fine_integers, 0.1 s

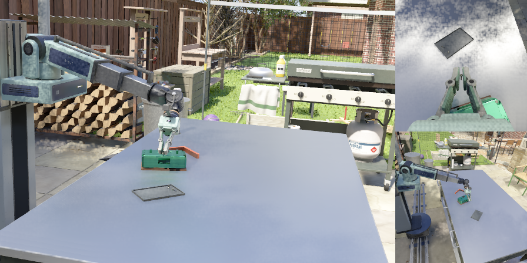R 697 -325 102, 4 -76 -65, -100 -7 2, 6. Base. Camera 1143 -1906 555, -20 95 -23, 98 21 5
69739,-32545,10209,17714,-16444,7991,608,0,0,0

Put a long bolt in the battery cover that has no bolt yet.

67454,-27092,11443,14653,-15312,9102,15,0,0,0
